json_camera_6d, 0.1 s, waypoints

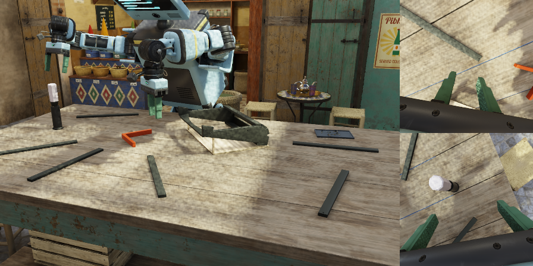R -665 -294 1664, -13 99 9, -86 -16 49, 110. L -150 -66 1215, 1 95 32, -53 -27 80, 39. Base. Camera 498, -1 -95 -32
{"right": {"position": [-0.665, -0.294, 1.664], "rotation": [-0.501, 0.014, -0.865, -0.855, -0.159, 0.493], "gripper": 0.110}, "left": {"position": [-0.150, -0.066, 1.215], "rotation": [-0.846, 0.176, -0.504, -0.534, -0.265, 0.803], "gripper": 0.039}, "base": [0.000, 0.000, 0.000]}

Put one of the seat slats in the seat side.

{"right": {"position": [-0.665, -0.293, 1.664], "rotation": [-0.503, 0.021, -0.864, -0.855, -0.158, 0.494], "gripper": 0.110}, "left": {"position": [-0.152, -0.061, 1.216], "rotation": [-0.796, 0.201, -0.571, -0.605, -0.249, 0.756], "gripper": 0.039}, "base": [0.000, 0.000, 0.000]}
